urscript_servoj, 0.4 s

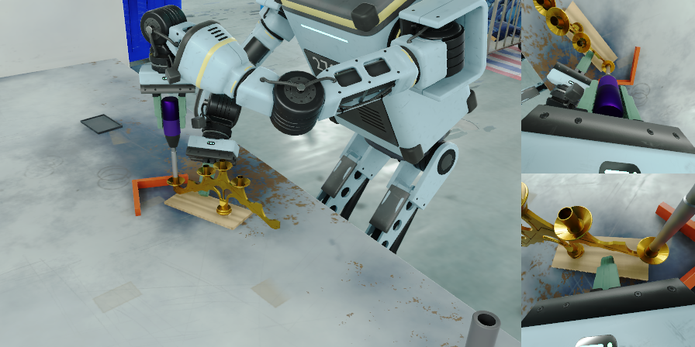R joints 63 22 -58 113 24 -68 26, 501 12 787, 52 48 -71, 67 -74 0, 0. L joints 105 -4 -57 70 62 -115 -57, 548 -34 950, 0 0 -100, 87 -50 0, 36. Torso joints 377. Base. Camera 1000 1012 1442, -48 -73 -48, -84 54 1
servoj([1.1044, 0.3890, -1.0165, 1.9796, 0.4191, -1.1899, 0.4465]) # right
rq_move(255) # right
servoj([1.8299, -0.0633, -0.9962, 1.2177, 1.0798, -2.0140, -0.9920]) # left
rq_move(170) # left
set_torso([0.377])
set_base([0.000, 0.000, 0.0000])

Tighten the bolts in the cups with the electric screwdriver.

servoj([1.1050, 0.3892, -1.0158, 1.9773, 0.4213, -1.1881, 0.4454]) # right
servoj([1.8238, -0.0690, -1.0023, 1.2031, 1.0720, -2.0000, -0.9987]) # left
rq_move(254) # left
set_base([0.000, 0.000, 0.0001])
